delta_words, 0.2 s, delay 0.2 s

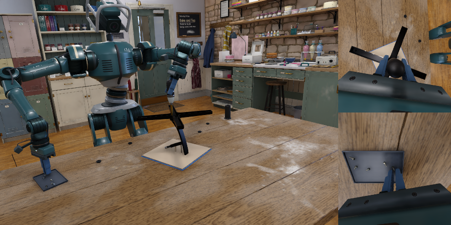R -568 493 919, 0 100 0, -84 0 54, 7. L -13 201 1066, -42 90 -11, -27 0 96, 34. Base. Camera 515, -2 27 96, 100 6 0

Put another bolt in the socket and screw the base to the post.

R down 6 near 1 tipaway 0 open 1 L down 6 tipaway 0 close 34 B500500500
